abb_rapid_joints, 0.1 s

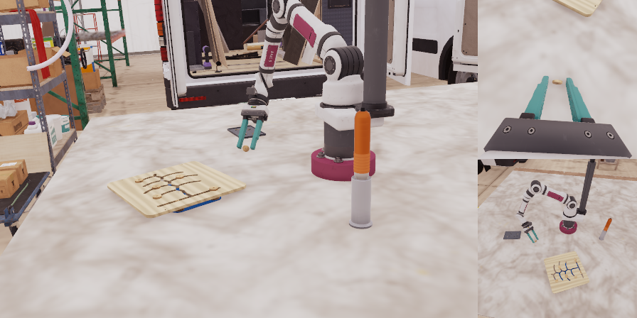R joints 73 55 97 17 72 5, 220 -268 21, 39 54 -75, 81 -58 0, 36. Camera 439 1155 443, -13 -94 -31, -99 15 -6
MoveAbsJ [72.6,55.2,97.3,16.9,72.3,4.9], vmax, fine, tool0;
g_MoveTo 35.9;

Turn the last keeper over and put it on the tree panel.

MoveAbsJ [68.8,49.5,103.6,18.3,60.6,12.8], vmax, fine, tool0;
